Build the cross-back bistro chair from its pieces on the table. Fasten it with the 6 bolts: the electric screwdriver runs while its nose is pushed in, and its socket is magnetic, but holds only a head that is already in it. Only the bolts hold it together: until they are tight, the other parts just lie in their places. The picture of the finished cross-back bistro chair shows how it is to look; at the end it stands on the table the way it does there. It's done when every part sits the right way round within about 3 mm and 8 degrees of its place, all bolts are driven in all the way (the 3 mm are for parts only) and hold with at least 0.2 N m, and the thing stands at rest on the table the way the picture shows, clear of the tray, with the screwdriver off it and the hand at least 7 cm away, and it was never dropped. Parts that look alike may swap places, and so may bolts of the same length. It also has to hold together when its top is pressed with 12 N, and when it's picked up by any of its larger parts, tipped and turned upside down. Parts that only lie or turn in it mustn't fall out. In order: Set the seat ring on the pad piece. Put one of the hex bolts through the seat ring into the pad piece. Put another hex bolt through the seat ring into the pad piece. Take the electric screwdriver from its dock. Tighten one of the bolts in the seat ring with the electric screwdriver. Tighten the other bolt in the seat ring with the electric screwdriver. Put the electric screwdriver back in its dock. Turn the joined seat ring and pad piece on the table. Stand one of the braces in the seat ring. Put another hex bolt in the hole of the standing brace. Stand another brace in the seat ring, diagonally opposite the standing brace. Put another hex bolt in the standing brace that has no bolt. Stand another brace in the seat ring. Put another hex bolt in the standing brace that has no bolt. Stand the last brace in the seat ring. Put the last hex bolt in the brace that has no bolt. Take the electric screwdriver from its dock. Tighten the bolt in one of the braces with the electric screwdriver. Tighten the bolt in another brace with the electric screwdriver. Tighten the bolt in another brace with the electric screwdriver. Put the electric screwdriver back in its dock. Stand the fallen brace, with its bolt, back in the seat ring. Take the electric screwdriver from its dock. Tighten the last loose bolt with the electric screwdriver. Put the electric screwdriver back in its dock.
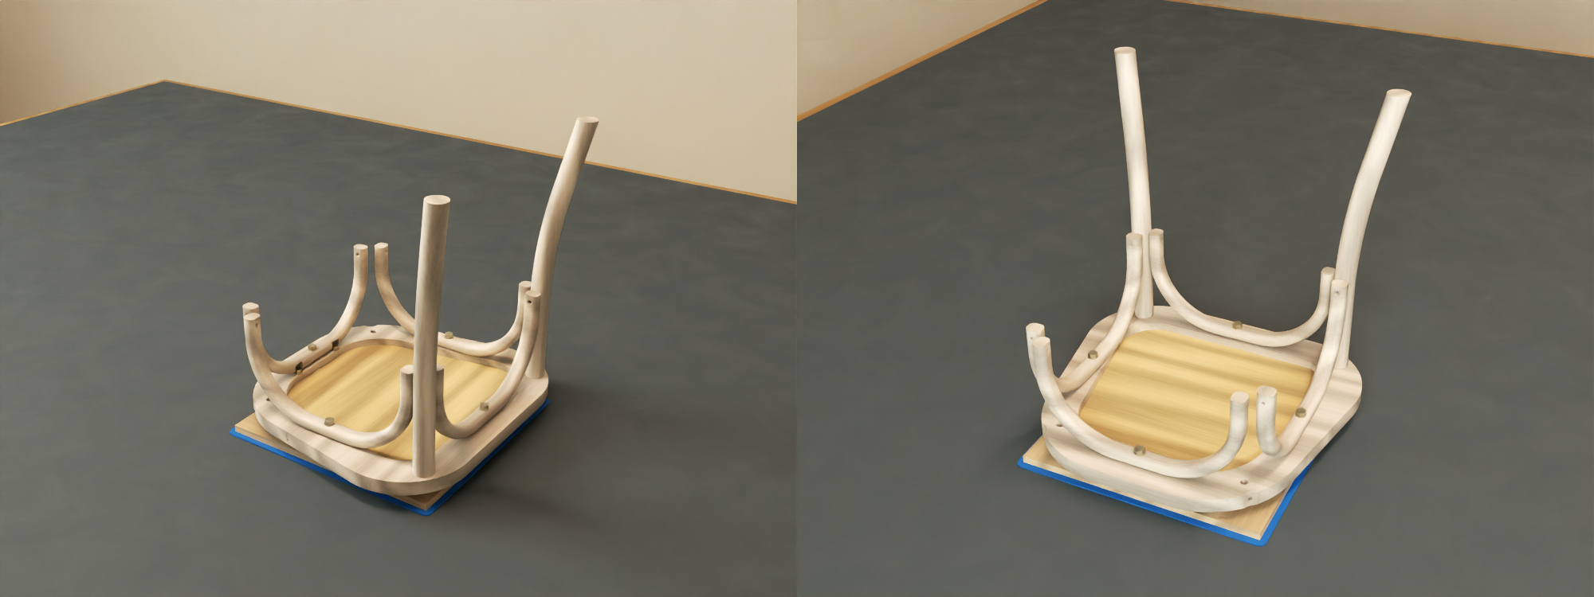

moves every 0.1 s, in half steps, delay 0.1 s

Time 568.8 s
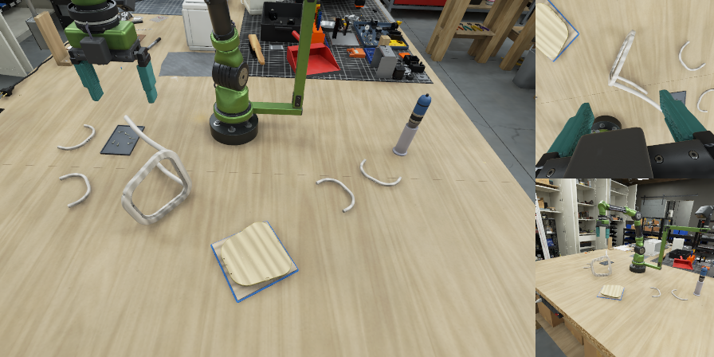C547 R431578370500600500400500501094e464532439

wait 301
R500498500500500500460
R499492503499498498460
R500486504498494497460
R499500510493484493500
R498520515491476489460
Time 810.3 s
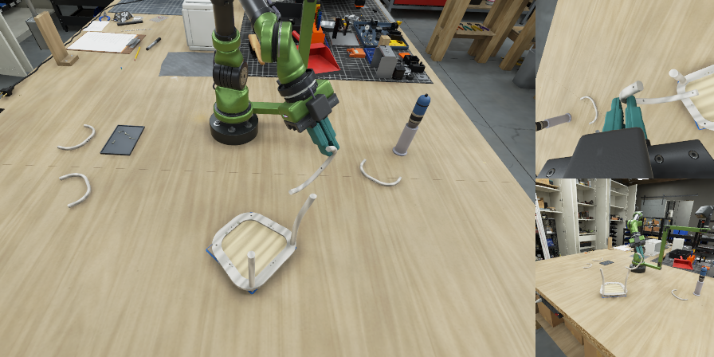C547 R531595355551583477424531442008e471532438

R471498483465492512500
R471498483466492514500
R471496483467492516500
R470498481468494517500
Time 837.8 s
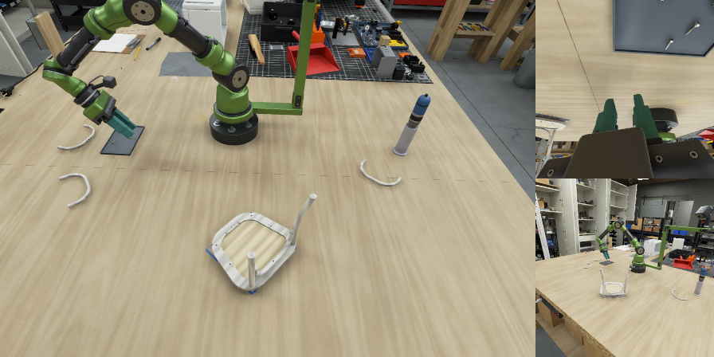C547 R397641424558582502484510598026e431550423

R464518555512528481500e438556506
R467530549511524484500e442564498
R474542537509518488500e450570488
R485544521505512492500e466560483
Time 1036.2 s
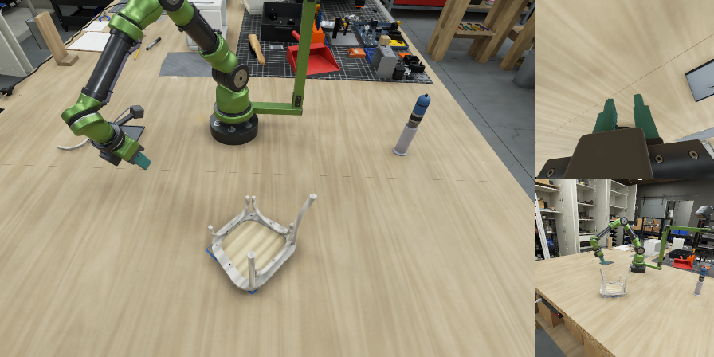C547 R413641391514591540411494545026e443544421

R405504556509490499500
R407504555511492498500e457524506
R408504557511492498500
R410504556511492495500
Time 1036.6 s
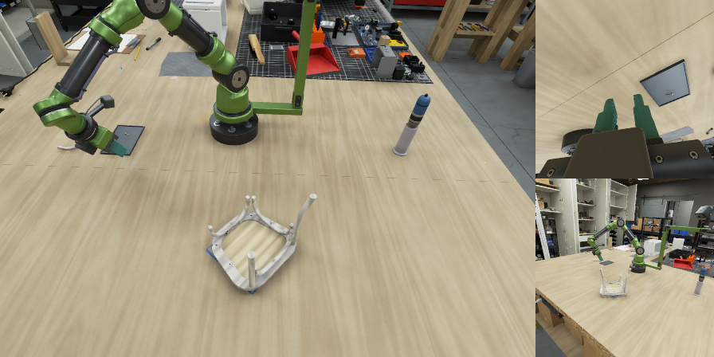C547 R392642403512588546408492539026e434548422

R408504557510492494500
R407504558512492493500e458544489
R408504557512492493500
R411504558511494491500e456560482
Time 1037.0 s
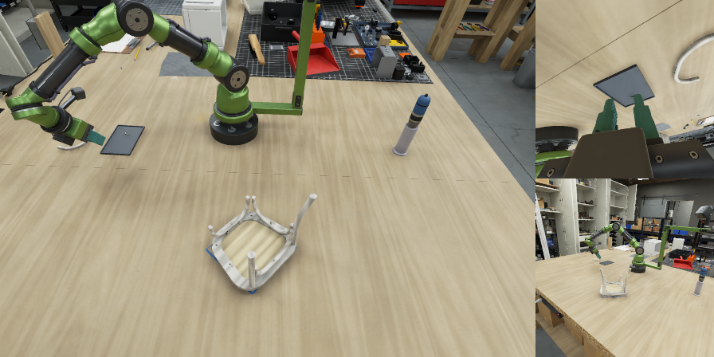C547 R372642416514583554406494533026e424557421

R410504560510494489500e453572482
R420512550508494490500e456578482
R439530538507496493500
R462538526e472560494
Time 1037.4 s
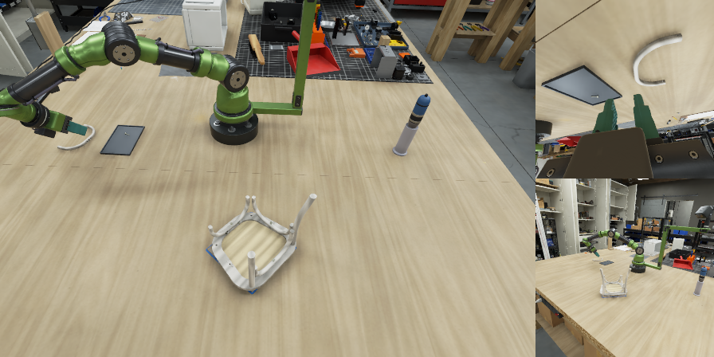C547 R354645427518578560404500529026e414572417

R482534516502498499500
R496524505
R499516503e500508493
R501508502
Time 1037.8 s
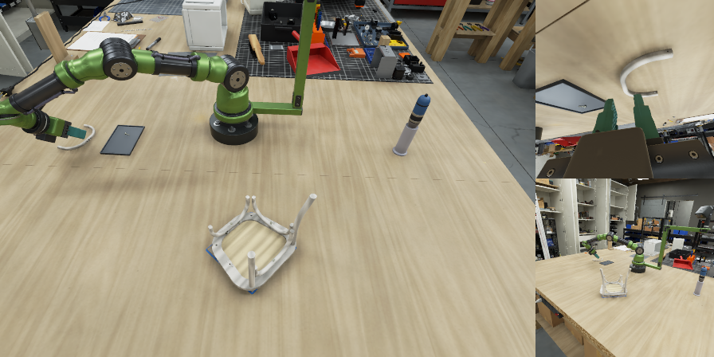C547 R350651431519576562404501529026e410581417

hold
hold
R500500500
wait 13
R500502500
R500512504500502500500
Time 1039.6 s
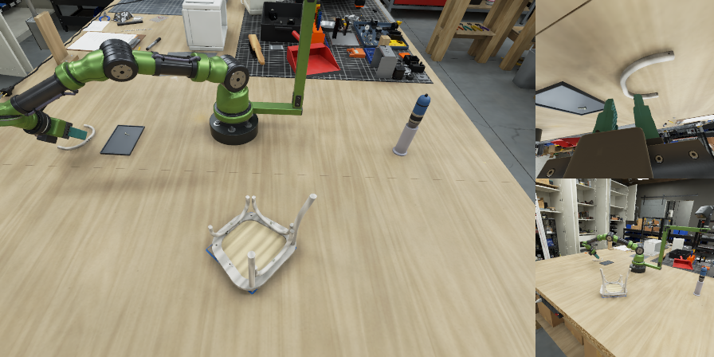C547 R350652431519577562404501528026e410581416

R503520508
R502524511
R501524509
R501522506
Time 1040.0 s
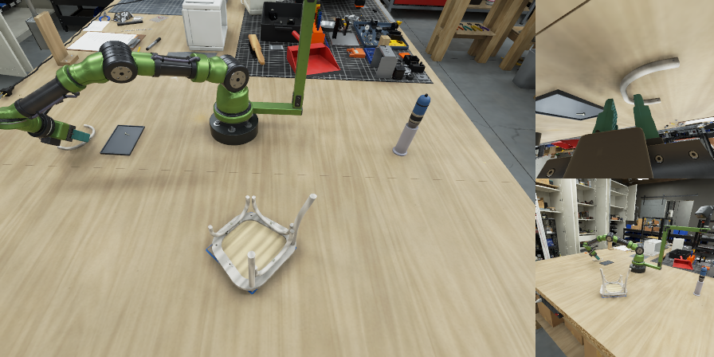C547 R351656433519576562404501529026e410583416

R500516504
R499510503
R501506502
hold
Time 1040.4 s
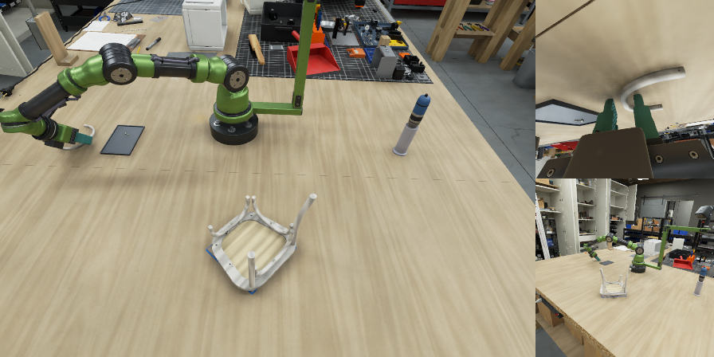C547 R351659433519577561404501529026e409584416

hold
hold
R500500500500500500474
hold
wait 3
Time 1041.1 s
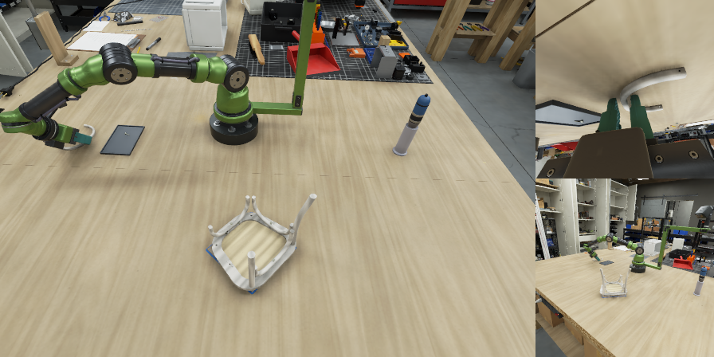C547 R351659434519577561404500529011e409584416

hold
hold
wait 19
R500492500
R500478500
